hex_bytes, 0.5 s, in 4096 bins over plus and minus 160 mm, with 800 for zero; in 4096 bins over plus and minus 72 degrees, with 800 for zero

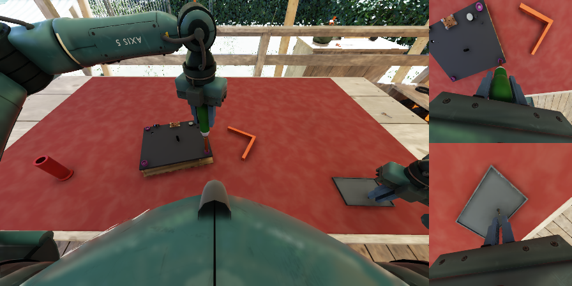R 497 441 156, 0 100 0, 77 0 -64, 8. L -29 270 312, 1 100 0, 93 -1 -36, 34. Base. Head 0 50. Camera 475, 0 77 64, 100 0 0

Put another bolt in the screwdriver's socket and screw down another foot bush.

800800800800800800EB0814803814800800800FDC800800800800800
